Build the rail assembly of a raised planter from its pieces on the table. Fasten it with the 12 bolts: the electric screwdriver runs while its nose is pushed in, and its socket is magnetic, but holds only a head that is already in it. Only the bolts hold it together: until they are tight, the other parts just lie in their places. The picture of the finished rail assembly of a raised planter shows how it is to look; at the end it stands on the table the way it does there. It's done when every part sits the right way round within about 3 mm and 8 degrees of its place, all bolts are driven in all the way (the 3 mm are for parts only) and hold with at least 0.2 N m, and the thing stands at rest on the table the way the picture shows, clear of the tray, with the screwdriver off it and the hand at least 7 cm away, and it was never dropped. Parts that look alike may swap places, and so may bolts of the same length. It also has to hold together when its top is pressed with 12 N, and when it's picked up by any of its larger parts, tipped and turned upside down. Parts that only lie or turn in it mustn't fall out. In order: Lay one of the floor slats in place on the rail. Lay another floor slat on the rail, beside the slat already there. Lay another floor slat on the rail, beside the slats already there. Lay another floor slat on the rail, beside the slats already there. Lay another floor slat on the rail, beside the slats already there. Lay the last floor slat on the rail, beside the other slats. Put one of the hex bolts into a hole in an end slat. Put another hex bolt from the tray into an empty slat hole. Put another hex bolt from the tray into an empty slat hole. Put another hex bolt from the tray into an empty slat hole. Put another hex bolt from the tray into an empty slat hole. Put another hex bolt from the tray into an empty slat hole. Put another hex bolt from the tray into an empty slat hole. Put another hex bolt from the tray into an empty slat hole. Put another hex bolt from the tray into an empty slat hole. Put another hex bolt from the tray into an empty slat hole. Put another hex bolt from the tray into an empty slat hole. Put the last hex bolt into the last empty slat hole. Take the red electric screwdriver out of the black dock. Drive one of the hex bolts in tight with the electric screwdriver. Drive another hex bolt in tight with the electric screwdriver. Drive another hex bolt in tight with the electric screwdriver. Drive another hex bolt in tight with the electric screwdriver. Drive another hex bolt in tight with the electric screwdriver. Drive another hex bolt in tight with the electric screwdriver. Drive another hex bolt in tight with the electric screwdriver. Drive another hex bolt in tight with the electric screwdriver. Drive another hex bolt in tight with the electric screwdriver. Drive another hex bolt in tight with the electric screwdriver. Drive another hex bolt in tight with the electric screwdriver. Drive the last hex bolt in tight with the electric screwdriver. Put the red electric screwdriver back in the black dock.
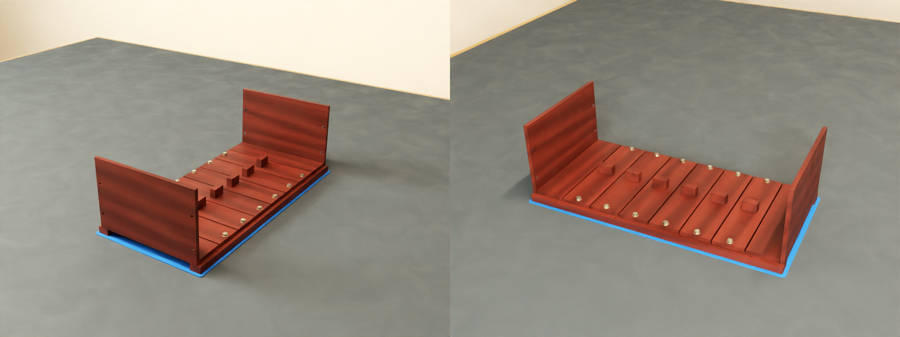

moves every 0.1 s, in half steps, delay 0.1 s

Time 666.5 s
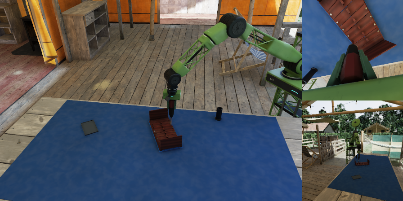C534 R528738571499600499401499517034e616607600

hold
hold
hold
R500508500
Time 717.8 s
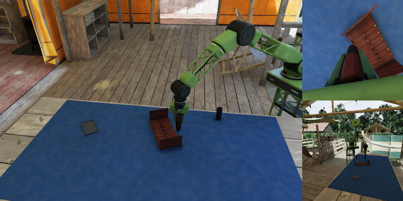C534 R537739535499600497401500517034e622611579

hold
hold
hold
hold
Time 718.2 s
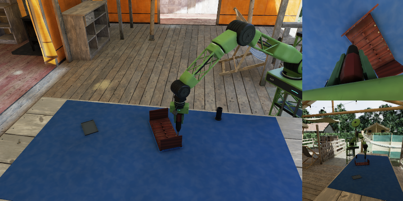C534 R537739535499600497401500517034e622611579

hold
R500498500
R500480500
R494468499
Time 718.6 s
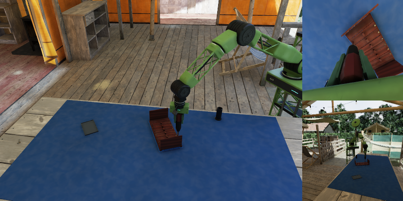C534 R537738535499600497401500517034e623610579

R484460496
R463466491
R443476488
R425488484
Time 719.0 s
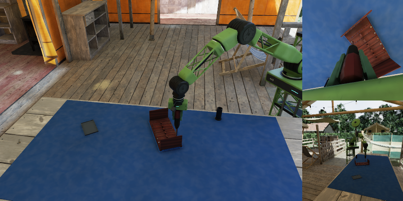C534 R529731533499600497401500517034e621613580

R414492480
R414502480
R422508481
R439508486
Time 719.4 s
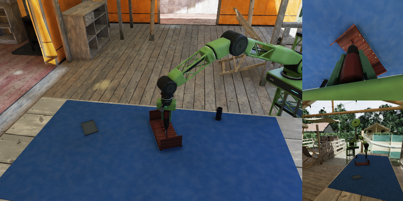C534 R513730529500600497401500517034e612635578

R459508492
R478504497
hold
hold
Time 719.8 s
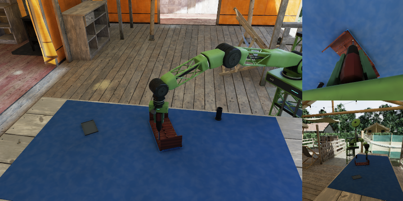C534 R506732528499600497401500517034e609645577

hold
R500498500
hold
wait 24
R500500498
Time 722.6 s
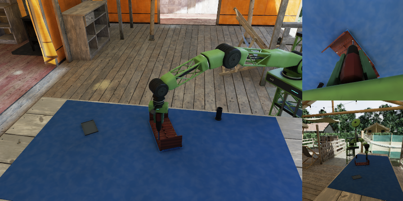C534 R506732528499600497401499517034e609645577

R499506494
R499510494
R501510496
R502506500
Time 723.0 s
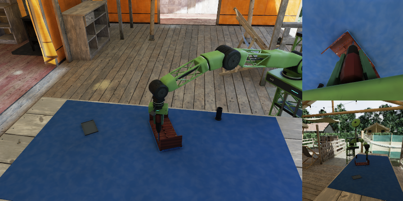C534 R506735527499600497401500517034e608647576

R500508500
R500508500
R500508500
R500506500
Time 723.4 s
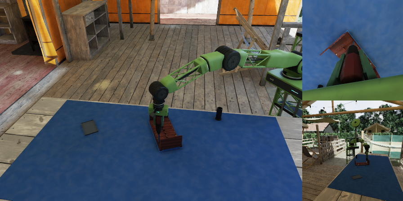C534 R506736527499600497401499517034e608648576

R500508500
hold
R500506500
R500508500
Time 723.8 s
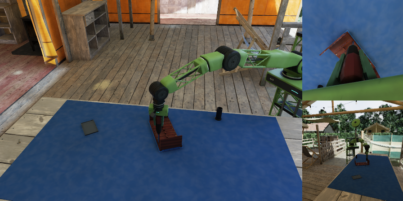C534 R506737527499600497401500517034e608648576

R500508500
hold
R500508500
hold
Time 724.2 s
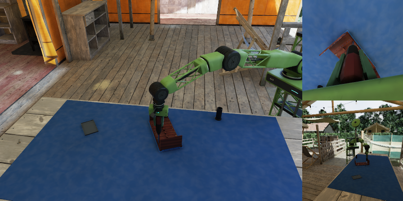C534 R506738527499600497401499517034e608648576

R500508500
hold
R500508500
hold
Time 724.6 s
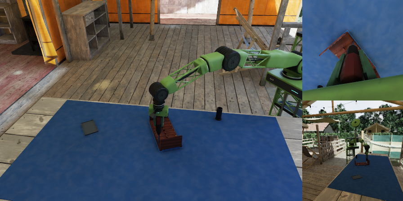C534 R506738527499600497401499517034e608649576

R500508500
R500508500
hold
R500508500
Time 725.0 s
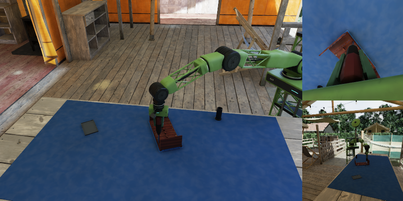C534 R506738527499600497401499517034e608649576

R500510500
hold
R500508500
hold
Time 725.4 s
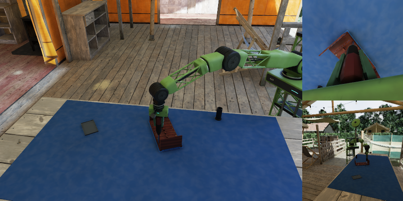C534 R506738527499600497401499517034e608649576

R500508500
R500510500
hold
hold
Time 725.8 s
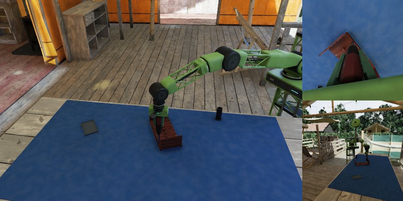C534 R506738527499600497401499517034e608649576

hold
R500510500
hold
hold
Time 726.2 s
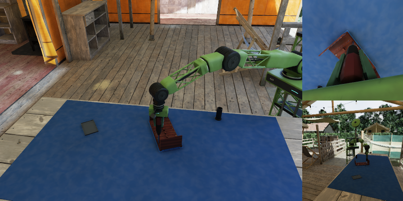C534 R506739527499600497401499517034e608649576

hold
R500510500
hold
hold
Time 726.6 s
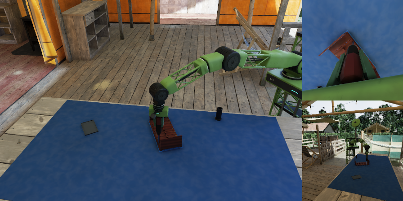C534 R506739527499600497401499517034e608649576

R500510500
hold
R500510500
hold
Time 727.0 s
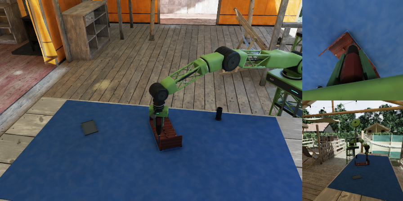C534 R506739527499600497401499517034e608649576

R500510500
hold
R500510500
hold
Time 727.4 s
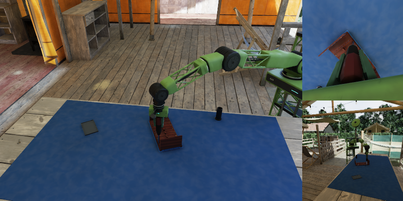C534 R506739527499600497401499517034e608649576

R500510500
hold
R500512500
hold
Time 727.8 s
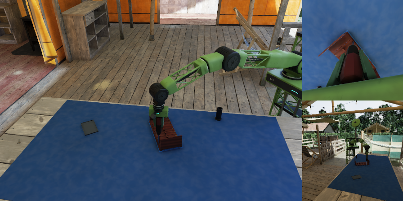C534 R506739527499600497401499517034e608649576

R500510500
hold
hold
hold
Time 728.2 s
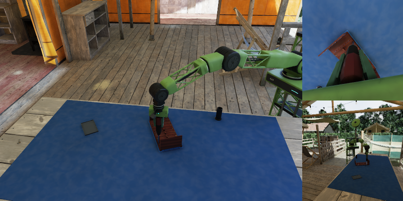C534 R506739527499600497401499517034e608649576

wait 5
R500512500
hold
hold
hold
R500510500
hold
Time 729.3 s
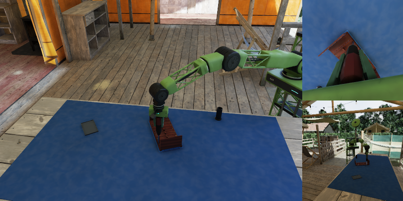C534 R506739527499600496401499517034e608649576

hold
hold
hold
R500502500
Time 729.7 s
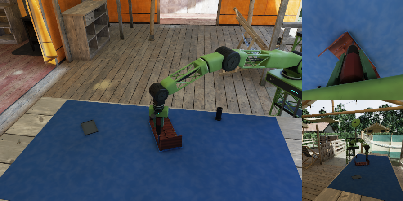C534 R506739527499600496401499517034e608649576

R500486500
R499472504
R496466514
R495466525
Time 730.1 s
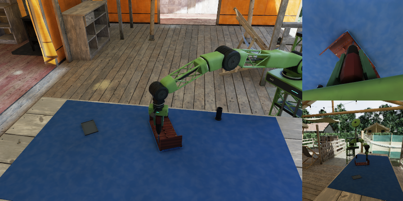C534 R505734528499600497401499517034e608646577

R493480537
R493492539
R494494531
R495496520
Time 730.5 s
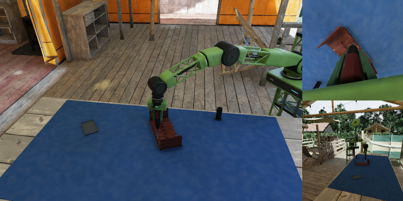C534 R504732536499600496401500517034e607642582

hold
hold
hold
hold
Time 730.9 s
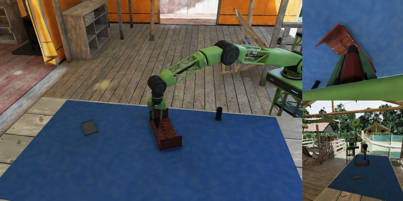C534 R503732536499600497401499517034e607642582

hold
hold
hold
hold
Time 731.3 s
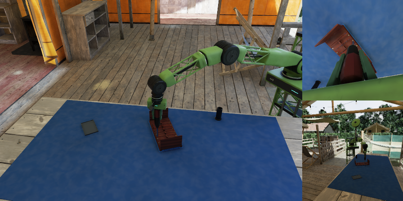C534 R503732537499600497401499517034e607642582

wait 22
R500498498
R501504496
R501508494
R499510496
R500508498
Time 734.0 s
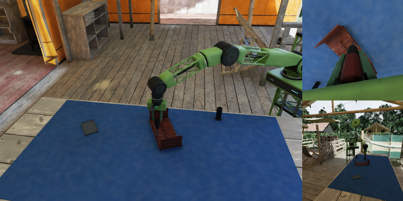C534 R503735535499600497401500517034e607644582

R500508500
R500506500
R500506502
R500506502
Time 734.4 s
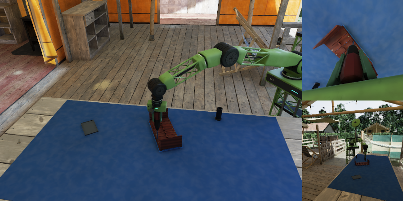C534 R503736536499600497401499517034e607645582

R502508500
R502508500
R500504500
R500506500
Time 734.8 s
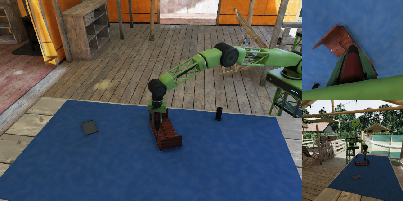C534 R503737536499600497401499517034e607645582

R500508500
R500506500
R500508500
hold
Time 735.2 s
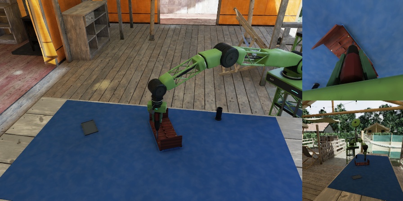C534 R503738536499600497401499517034e607645582

hold
R500508500
hold
hold
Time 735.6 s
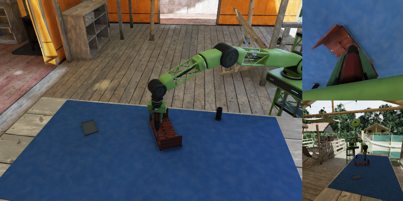C534 R503738536499600497401499517034e606645582

R500508500
hold
hold
R500508500
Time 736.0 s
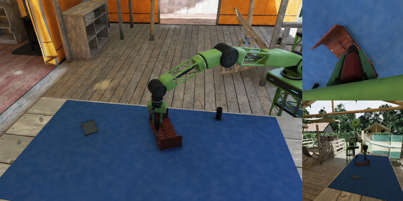C534 R503738536499600497401499517034e606646582

hold
hold
R500508500
hold
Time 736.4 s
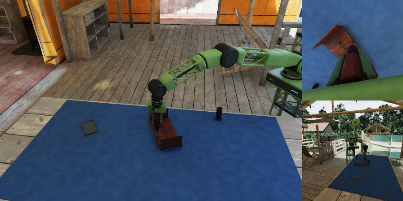C534 R503738536499600497401499517034e606646582

hold
R500508500
hold
hold
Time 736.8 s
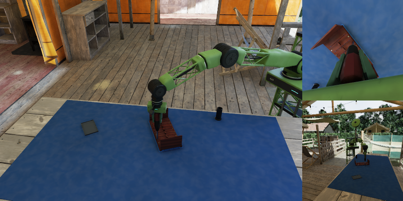C534 R503738536499600497401499517034e606646582

R500508500
hold
R500510500
hold
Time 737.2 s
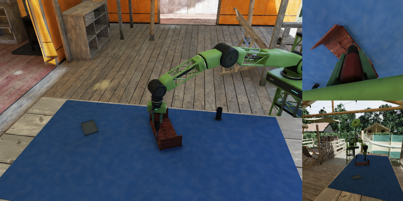C534 R503738536499600497401499517034e606646582

R500508500
hold
hold
hold
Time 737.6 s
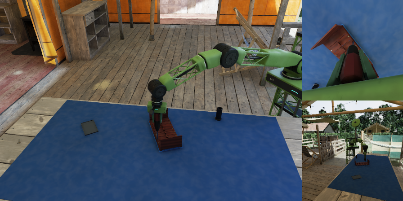C534 R503738536499600497401499517034e606646582

R500508500
hold
R500510500
hold
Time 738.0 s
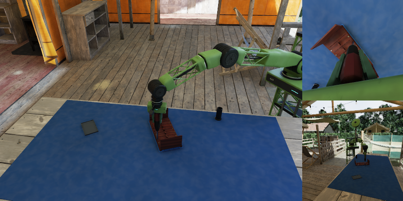C534 R503739536499600497401499517034e606646582

R500508500
hold
hold
hold
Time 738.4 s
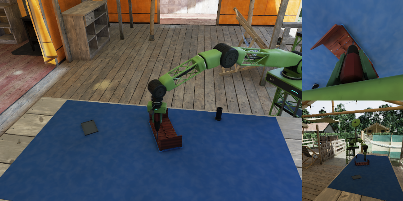C534 R503739536499600497401499517034e606646582

R500508500
R500510500
hold
R500508500
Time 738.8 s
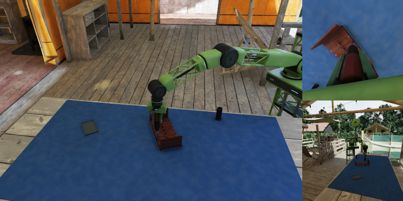C534 R503739536499600497401499516034e606646582

hold
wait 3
R500510500
hold
R500508500
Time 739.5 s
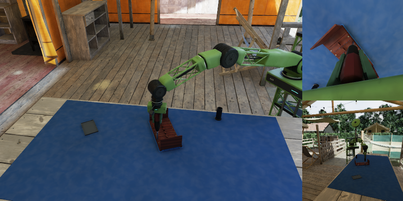C534 R503739536499600497401499517034e606646582

hold
hold
R500510500
hold
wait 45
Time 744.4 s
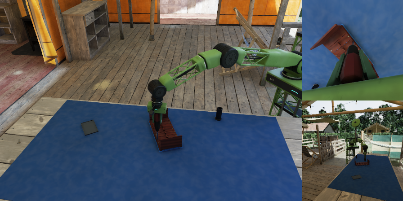C534 R503739536499600496401499517034e606646582

hold
hold
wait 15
R500498500
R500480500
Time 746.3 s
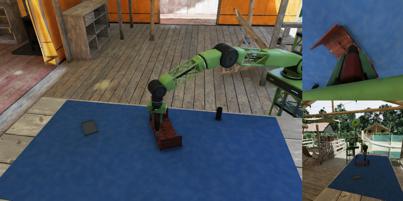C534 R503738536499600497401499517034e606646582

R499470506
R498464516
R494470527
R491482539
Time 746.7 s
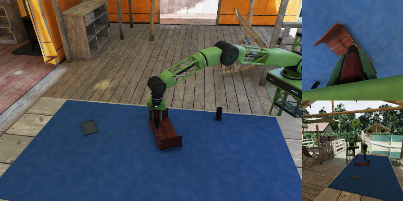C534 R502733540499600497401499517034e607641584

R491490537
R494494529
R498498516
hold
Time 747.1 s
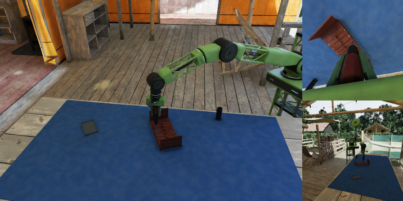C534 R501732545499600496401500517034e606639588

R500496502
hold
hold
hold
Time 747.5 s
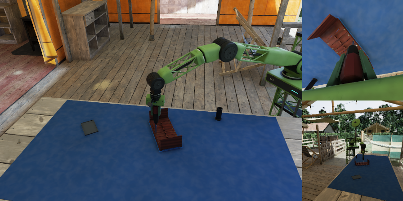C534 R501732546499600497401499517034e606639588

hold
hold
hold
hold
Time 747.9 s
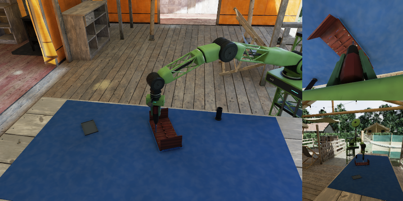C534 R501732546499600497401499517034e606639588

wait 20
R500498498
R498504498
R498508498
R498512500
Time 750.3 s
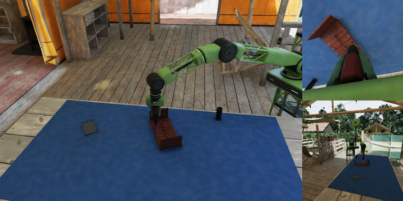C534 R501734545499600497401500517034e606640588

R500510500
R500510500
R500508500
R500510500
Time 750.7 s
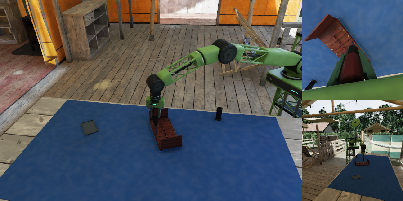C534 R501736545499600497401500517034e605642587

R500510500
R500510500
R500510500
hold
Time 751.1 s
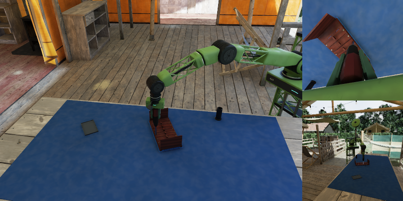C534 R501737545499600496401500517034e605643587

R500506500
R500506500
R500508500500500500500
hold
